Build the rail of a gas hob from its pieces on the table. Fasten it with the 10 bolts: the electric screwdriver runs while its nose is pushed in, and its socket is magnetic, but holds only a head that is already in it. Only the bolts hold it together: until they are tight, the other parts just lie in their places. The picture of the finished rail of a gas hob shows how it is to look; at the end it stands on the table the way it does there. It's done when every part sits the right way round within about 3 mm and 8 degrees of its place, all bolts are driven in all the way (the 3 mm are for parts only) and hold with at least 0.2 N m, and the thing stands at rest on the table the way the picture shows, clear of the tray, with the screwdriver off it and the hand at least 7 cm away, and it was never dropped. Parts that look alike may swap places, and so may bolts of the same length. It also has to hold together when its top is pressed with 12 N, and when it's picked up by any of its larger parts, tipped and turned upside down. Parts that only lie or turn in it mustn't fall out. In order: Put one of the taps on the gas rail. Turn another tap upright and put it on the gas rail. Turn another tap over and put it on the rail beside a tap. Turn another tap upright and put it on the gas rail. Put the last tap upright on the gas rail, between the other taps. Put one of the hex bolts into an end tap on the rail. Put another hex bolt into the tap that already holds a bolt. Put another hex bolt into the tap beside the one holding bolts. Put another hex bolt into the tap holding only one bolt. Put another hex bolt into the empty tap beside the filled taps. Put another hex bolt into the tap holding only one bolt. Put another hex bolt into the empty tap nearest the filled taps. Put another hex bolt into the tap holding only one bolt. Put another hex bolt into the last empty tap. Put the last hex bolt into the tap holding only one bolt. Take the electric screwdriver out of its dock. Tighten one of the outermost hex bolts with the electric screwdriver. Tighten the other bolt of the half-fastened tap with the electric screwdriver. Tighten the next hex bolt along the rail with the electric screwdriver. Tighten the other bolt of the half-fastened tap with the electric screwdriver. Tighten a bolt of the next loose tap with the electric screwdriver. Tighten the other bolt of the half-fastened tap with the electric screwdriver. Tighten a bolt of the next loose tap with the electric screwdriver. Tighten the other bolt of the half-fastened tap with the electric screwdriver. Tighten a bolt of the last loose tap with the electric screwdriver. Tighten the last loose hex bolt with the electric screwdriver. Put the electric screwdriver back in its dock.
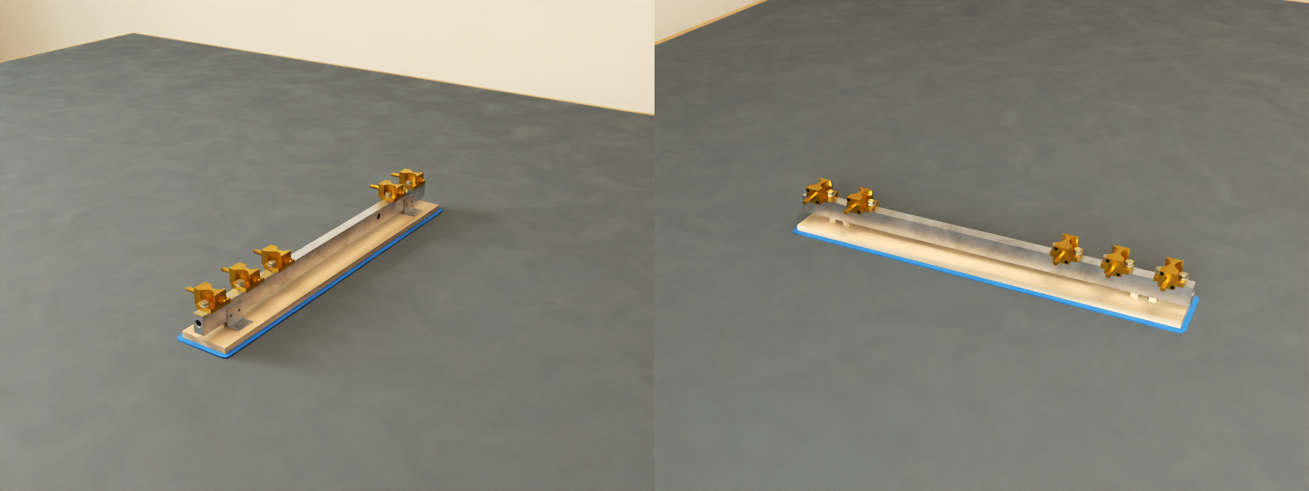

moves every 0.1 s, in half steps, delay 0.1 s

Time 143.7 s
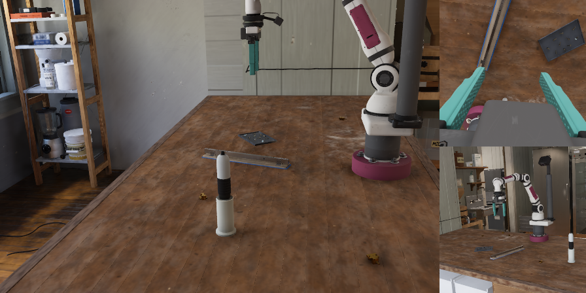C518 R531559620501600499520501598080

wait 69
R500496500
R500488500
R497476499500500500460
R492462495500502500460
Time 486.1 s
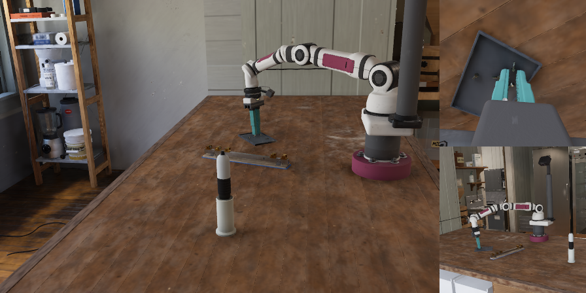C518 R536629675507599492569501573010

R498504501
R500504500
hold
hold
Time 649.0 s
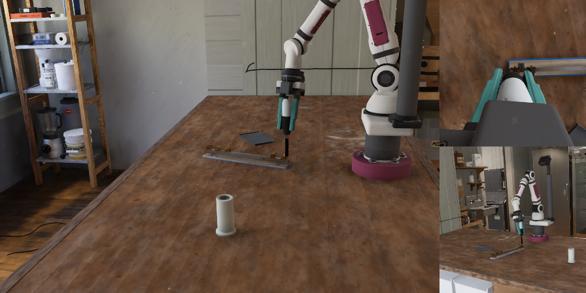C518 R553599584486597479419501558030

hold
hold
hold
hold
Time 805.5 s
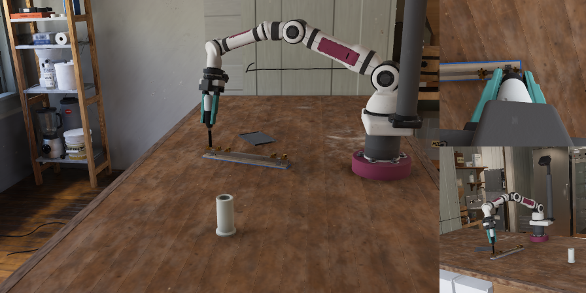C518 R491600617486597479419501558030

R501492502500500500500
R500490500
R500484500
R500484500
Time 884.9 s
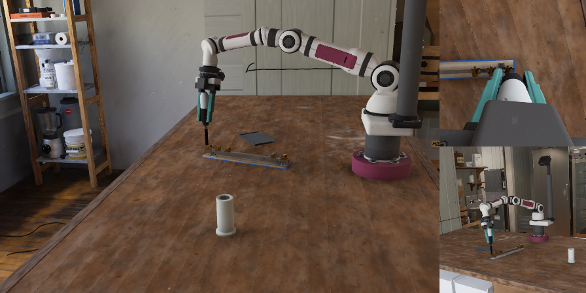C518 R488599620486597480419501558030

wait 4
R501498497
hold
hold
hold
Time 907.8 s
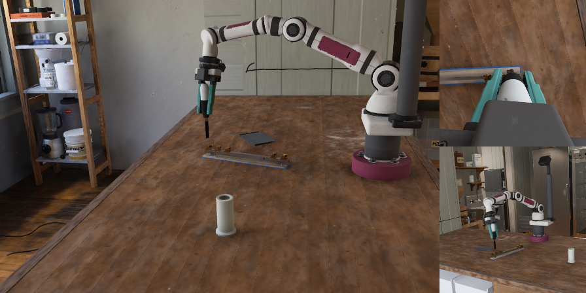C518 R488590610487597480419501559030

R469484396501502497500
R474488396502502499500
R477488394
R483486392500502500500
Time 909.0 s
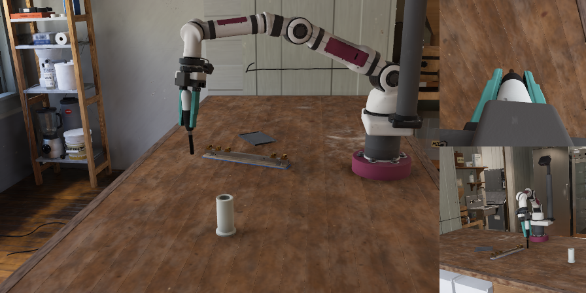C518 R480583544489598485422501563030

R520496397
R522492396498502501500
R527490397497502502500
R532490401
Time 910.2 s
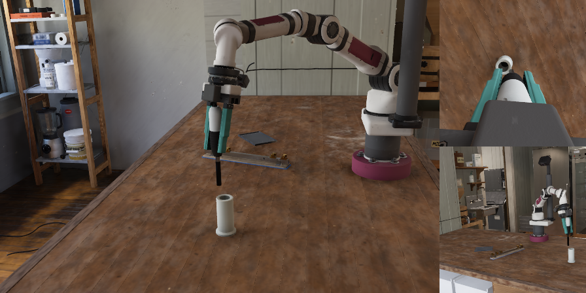C518 R501582484485597482425501566030

R502572499
R501562502
R501548502
R502538499
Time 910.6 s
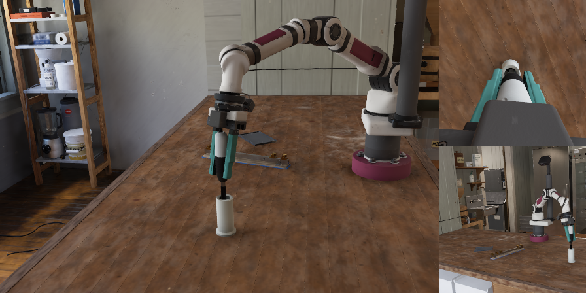C518 R502596481485597482425501566030

R502530499
R500524500
R500520500
R500516500
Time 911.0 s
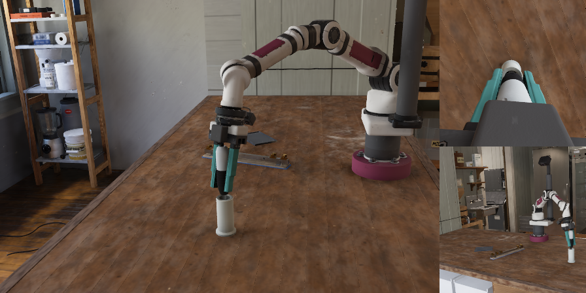C518 R502603481485597482425501566030

R500514500
R500512500
R500510500
R500506500
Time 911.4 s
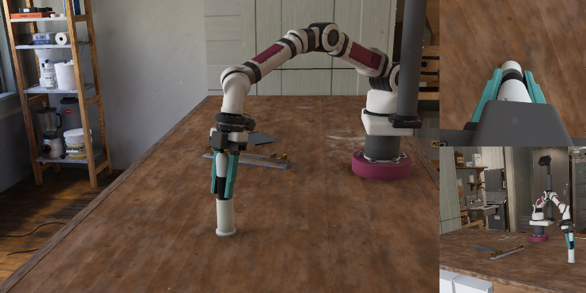C518 R502606481485597482425501566030

R500504500
hold
hold
hold
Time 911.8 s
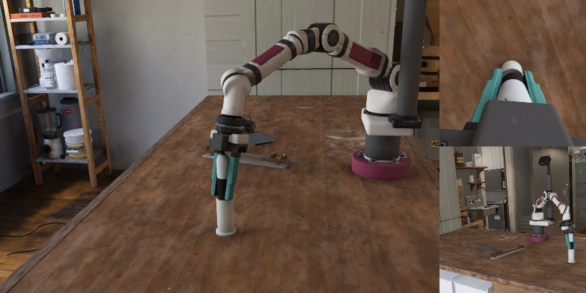C518 R503607481485597482425501566030

hold
R498502501500500500526
hold
hold
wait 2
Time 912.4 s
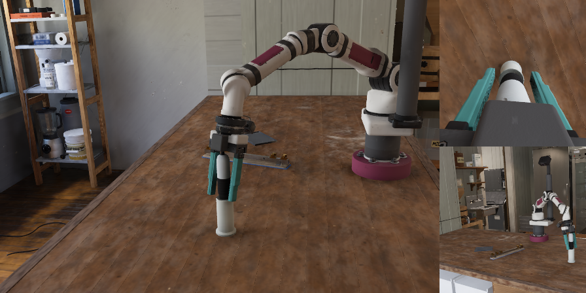C518 R502608481485597482425501566056

hold
R500496500
R504488502
R508476509
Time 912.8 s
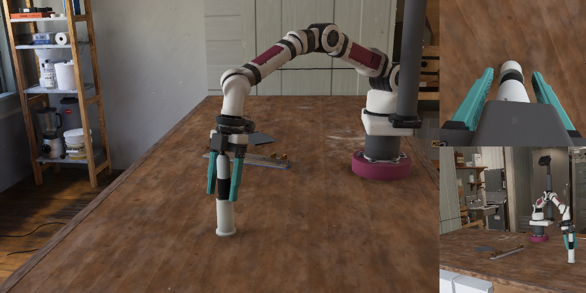C518 R502607481485597482425501566056

R515464516
R522454524
R531448530
R530452533
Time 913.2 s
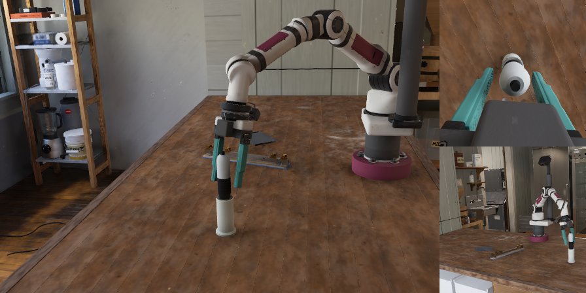C518 R506599485484597481425501566056

R525462532
R517472527
R515480519
R510488512
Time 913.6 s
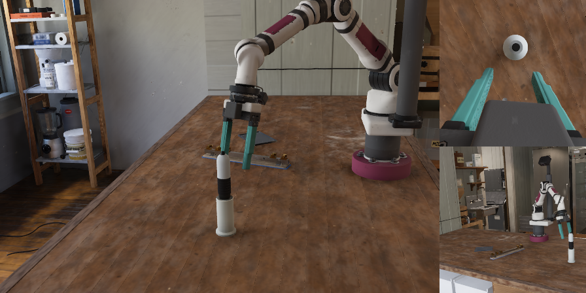C518 R511592491484597481425501567056

R507492507
R504494507
R502496503
hold
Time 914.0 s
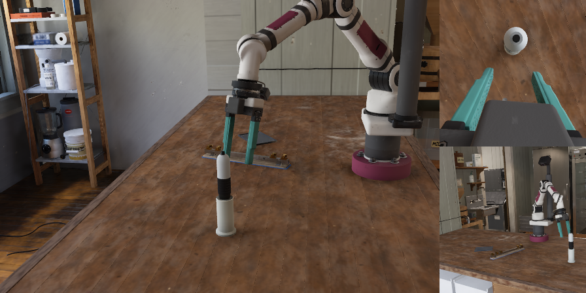C518 R512590492485597482425501566056

hold
hold
hold
hold
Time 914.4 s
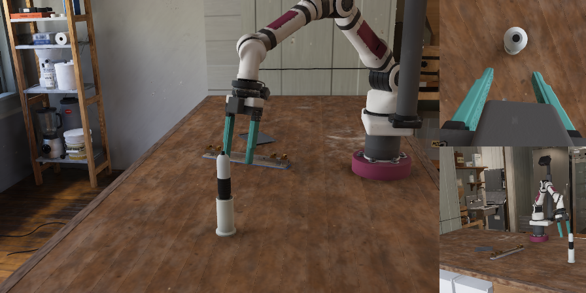C518 R512590492485597482425501566056

hold
hold
hold
hold
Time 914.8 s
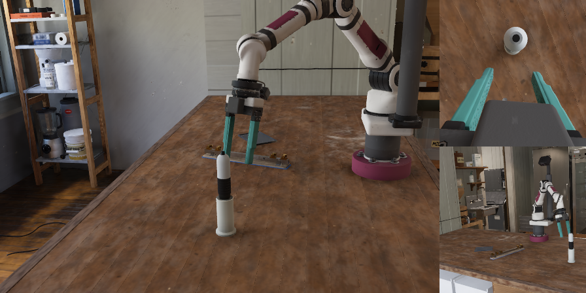C518 R512590492485597482425501566056

done
